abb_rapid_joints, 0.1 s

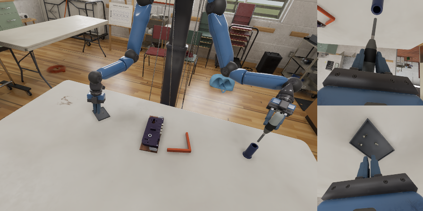R joints 15 17 74 4 -79 -35, 571 -330 45, 22 1 -98, -33 94 -6, 10. L joints 58 29 78 50 -91 -70, 524 599 247, 74 -27 -62, 34 94 0, 34. Torso joints 727. Base. Camera 1161 206 724, -75 -18 -64, -30 95 8
T_ROB_R: MoveAbsJ [15.0,16.7,74.5,4.1,-79.1,-35.3], vmax, fine, tool0;
T_ROB_R: g_MoveTo 9.9;
T_ROB_L: MoveAbsJ [57.9,29.0,77.5,50.2,-90.7,-69.6], vmax, fine, tool0;
T_ROB_L: g_MoveTo 34.2;
Set_torso [726.6];
Set_base [0.0,0.0,0.0];

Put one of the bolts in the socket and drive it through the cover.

T_ROB_R: MoveAbsJ [14.6,17.1,74.0,3.9,-81.7,-42.8], vmax, fine, tool0;
T_ROB_L: MoveAbsJ [57.9,28.9,77.7,50.4,-90.8,-69.5], vmax, fine, tool0;
T_ROB_L: g_MoveTo 24.2;
